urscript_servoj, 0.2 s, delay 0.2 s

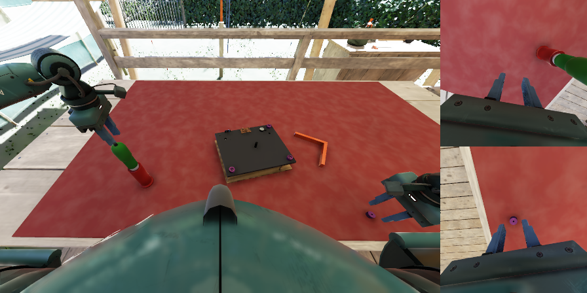R joints 107 115 -119 127 -104 84 -84, 236 -460 50, 0 1 -100, 99 14 0, 35. L joints 89 68 -85 107 -89 94 -40, 429 339 151, 0 -1 -100, -98 -20 0, 36. Torso joints 324. Base. Head 0 50. Camera 106 0 487, 64 0 -77, 0 -100 0
servoj([1.8724, 2.0095, -2.0765, 2.2154, -1.8074, 1.4613, -1.4664]) # right
rq_move(173) # right
servoj([1.5462, 1.1945, -1.4768, 1.8642, -1.5542, 1.6413, -0.6950]) # left
rq_move(172) # left
set_torso([0.324])
set_base([0.000, 0.000, 0.0000])
set_head([0.0004, 0.8725])

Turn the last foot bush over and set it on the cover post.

servoj([1.8946, 2.0168, -2.1430, 2.1981, -1.8447, 1.4288, -1.4759]) # right
servoj([1.5419, 1.1947, -1.4796, 1.8650, -1.5580, 1.6354, -0.6948]) # left
set_torso([0.326])
set_base([0.000, 0.000, -0.0001])
set_head([0.0005, 0.8712])
